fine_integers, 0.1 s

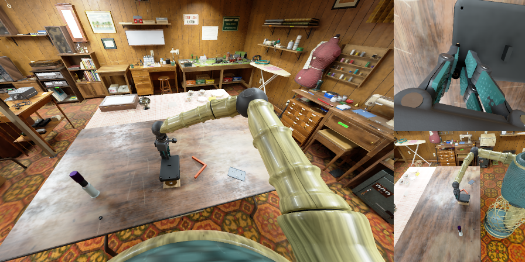R 720 168 892, 0 0 -100, -99 14 0, 15. Camera 136 -5 1574, 77 -5 -63, -6 -100 0
71984,16808,89217,-20597,23686,5,1461

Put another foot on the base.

71990,16802,89194,-20600,23691,0,1277
